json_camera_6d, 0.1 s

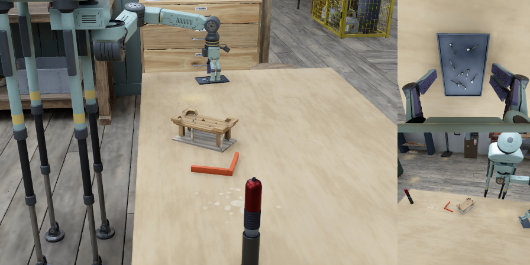R 64 -271 2413, 0 91 40, 24 39 -89, 108. Base. Camera 760, 0 -91 -41
{"arm": {"position": [0.064, -0.271, 2.413], "rotation": [0.970, -0.098, 0.220, 0.241, 0.392, -0.888], "gripper": 0.108}, "base": [0.000, 0.000, 0.000]}

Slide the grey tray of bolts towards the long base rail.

{"arm": {"position": [0.063, -0.262, 2.418], "rotation": [0.970, -0.100, 0.220, 0.242, 0.392, -0.887], "gripper": 0.108}, "base": [0.000, 0.000, 0.000]}
